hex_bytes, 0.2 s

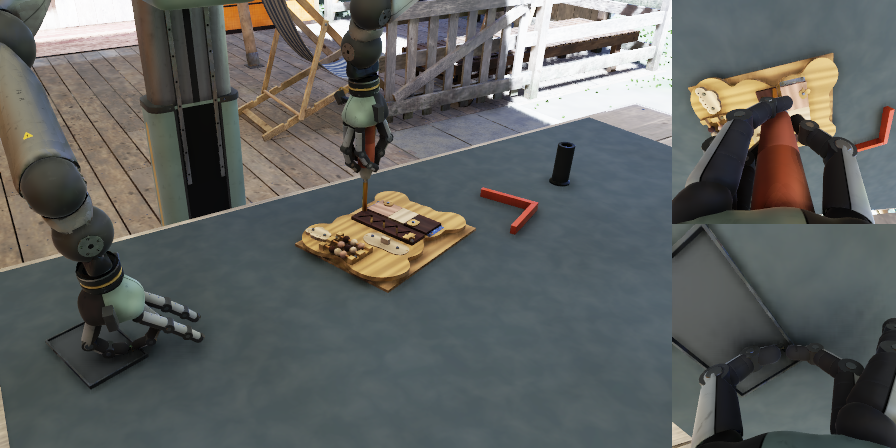R -320 639 721, 7 99 13, 95 -11 30, 5, tips 0 -13 129, 23 103 129, 0 10 130, -23 103 129. L 66 502 1139, 8 100 4, 85 -9 52, 27, tips 0 15 144, 23 0 146, 0 -30 146, -23 -1 146. Base. Camera 644, 0 50 87, 100 0 0

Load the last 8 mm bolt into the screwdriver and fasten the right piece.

7FC7FF7F7800800800FFF80080D8008008008008007E67F4800800800800800800800800800E79800800800800800800800800800800800800800800800
